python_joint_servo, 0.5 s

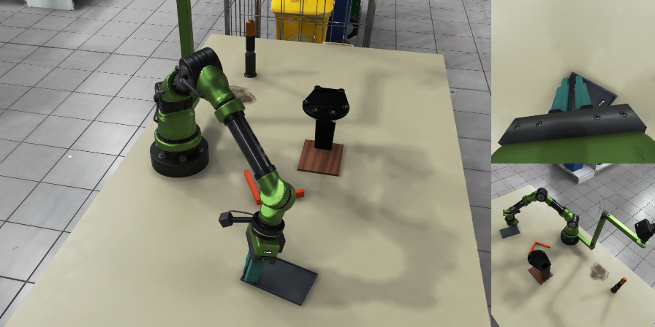R joints 54 47 13 85 -49 65 -65, 302 -388 20, -21 -17 -96, -37 92 -8, 13. Camera 465 -1109 898, -19 77 -61, 97 23 -1
arm.servo_j([0.941, 0.815, 0.224, 1.480, -0.847, 1.130, -1.127])
arm.gripper.move(0.013)

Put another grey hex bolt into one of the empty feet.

arm.servo_j([0.939, 0.813, 0.224, 1.482, -0.846, 1.129, -1.124])
arm.gripper.move(0.006)
